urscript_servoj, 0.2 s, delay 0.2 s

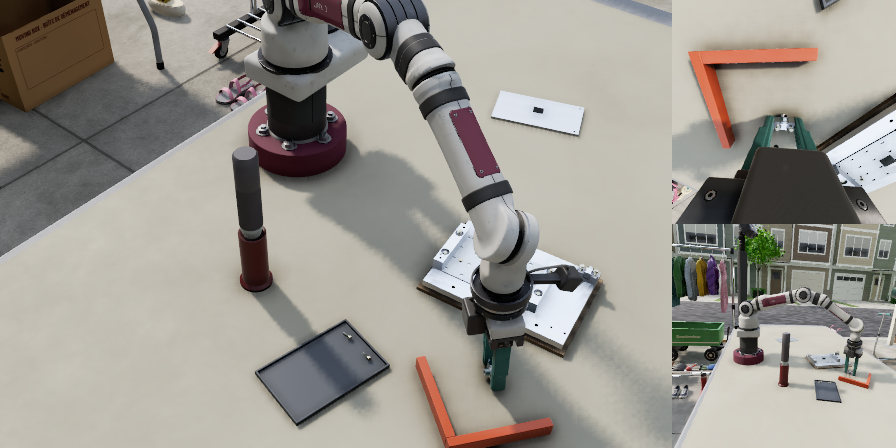R joints 24 67 55 -11 66 89, 514 -203 16, 7 7 -99, -71 70 0, 29. Camera 716 -785 821, -45 57 -69, 77 63 1
servoj([0.4183, 1.1703, 0.9542, -0.1991, 1.1478, 1.5568])
rq_move(162)

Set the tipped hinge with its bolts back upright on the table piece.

servoj([0.4146, 1.1442, 0.9550, -0.2108, 1.1807, 1.5270])
rq_move(193)
